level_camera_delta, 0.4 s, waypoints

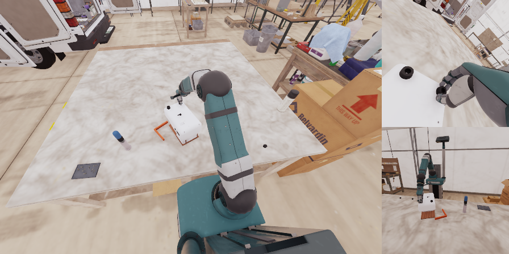R -77 639 702, 0 100 0, -32 0 95, 18, tips 15 30 124, 24 64 125, 6 63 125. Base. Camera 846, 0 80 60, 100 0 0

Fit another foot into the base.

R500502500500501500506t500496500i500503499m500504500 B500500500
